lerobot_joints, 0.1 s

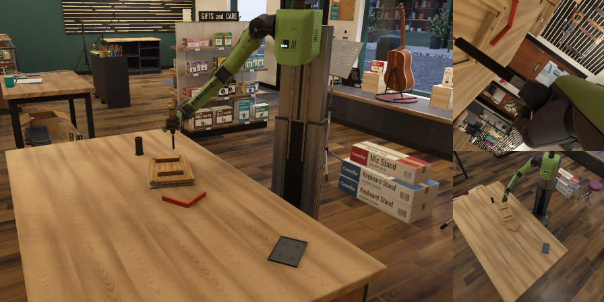R joints -13 41 62 42 -50, 462 -495 215, 88 -47 -3, 46 89 -3, 0, tips 35 65 102, 20 39 66, 5 38 66, -10 36 60. Torso joints 886. Base. Camera 1860 683 750, -81 -47 -34, -51 86 1
{"j1.pos": -13.4, "j2.pos": 40.9, "j3.pos": 61.9, "j4.pos": 42.4, "j5.pos": -50.4, "grip.pos": 0, "thumb_x.pos": 35.0, "thumb_y.pos": 64.6, "thumb_z.pos": 102.2, "index_x.pos": 20.2, "index_y.pos": 38.9, "index_z.pos": 66.0, "middle_x.pos": 5.5, "middle_y.pos": 37.9, "middle_z.pos": 65.7, "ring_x.pos": -9.8, "ring_y.pos": 35.5, "ring_z.pos": 59.6, "t1.pos": 885.5, "forward.pos": 0.0, "left.pos": 0.0, "turn_left.pos": 0.0}

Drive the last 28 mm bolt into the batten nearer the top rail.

{"j1.pos": -13.0, "j2.pos": 40.4, "j3.pos": 61.4, "j4.pos": 42.0, "j5.pos": -50.7, "grip.pos": 0, "thumb_x.pos": 34.7, "thumb_y.pos": 65.4, "thumb_z.pos": 101.7, "index_x.pos": 20.8, "index_y.pos": 46.8, "index_z.pos": 57.3, "middle_x.pos": 5.4, "middle_y.pos": 45.9, "middle_z.pos": 60.6, "ring_x.pos": -10.3, "ring_y.pos": 43.3, "ring_z.pos": 53.7, "t1.pos": 885.7, "forward.pos": 0.0, "left.pos": 0.0, "turn_left.pos": 0.0}
